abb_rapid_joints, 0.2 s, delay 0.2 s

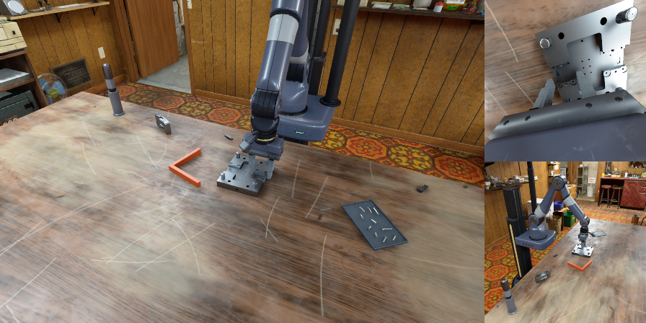R joints -6 41 97 0 42 3, 479 42 786, 0 0 -100, 4 -100 0, 45. Torso joints 430. Base. Camera 1108 249 1318, -74 -32 -60, -41 91 2
MoveAbsJ [-5.7,41.2,96.8,-0.2,41.7,3.3], vmax, fine, tool0;
g_MoveTo 45.5;
Set_torso [430.0];
Set_base [0.0,0.0,0.0];

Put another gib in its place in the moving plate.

MoveAbsJ [-5.7,39.4,96.7,-0.1,43.5,3.4], vmax, fine, tool0;
